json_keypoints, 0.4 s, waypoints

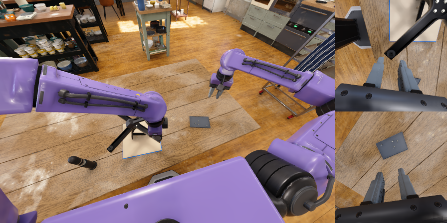R 459 -381 285, 1 0 -100, 50 86 1, 31. L 326 -29 272, 0 0 -100, 97 -23 0, 32. Base. Camera 118 -19 750, 54 -15 -83, -27 -96 0
{"right": {"points": [458.6, -381.7, 404.6, 446.5, -403.4, 284.5, 472.1, -359.2, 284.8]}, "left": {"points": [325.9, -28.9, 391.8, 351.4, -35.2, 271.8, 300.9, -23.1, 271.7]}, "base": [0.0, 0.0, 0.000]}

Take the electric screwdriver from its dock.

{"right": {"points": [458.8, -381.9, 404.4, 446.6, -403.6, 284.3, 472.3, -359.4, 284.6]}, "left": {"points": [386.7, 111.8, 456.3, 412.3, 107.2, 336.3, 361.3, 97.5, 337.1]}}
